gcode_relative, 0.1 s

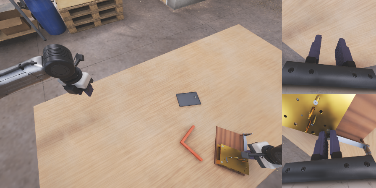R 235 -540 58, 0 1 -100, 97 24 0, 8. L 451 251 275, 0 1 -100, -12 -99 -1, 32. Base. Head 2 62. Camera 224 3 689, 47 2 -88, 3 -100 0

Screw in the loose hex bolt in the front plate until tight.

T1 G91 G1 X0.0 Y0.0 Z0.0 A0.0 B-0.1 C-12.3 S6.2
